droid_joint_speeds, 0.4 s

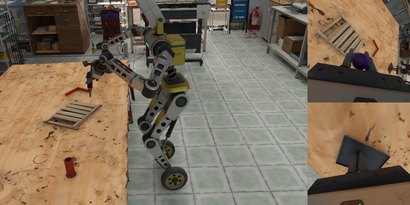R joints 59 81 -81 81 -91 68 100, 373 -536 780, 0 0 -100, 98 -19 0, 6. L joints 50 58 -32 113 76 -73 44, 509 219 1015, 55 -44 -71, -11 -88 46, 32. Torso joints 374. Base. Camera 433 1784 1664, -17 -87 -47, -98 20 -2

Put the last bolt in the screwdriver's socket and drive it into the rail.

[-0.02, -0.01, -0.01, -0.02, 0.01, -0.03, -0.01, 0.95, 0.32, -0.42, -0.18, 0.28, -0.13, -0.29, 0.42, 1.00, 0.000, 0.000, 0.000, 0.000]
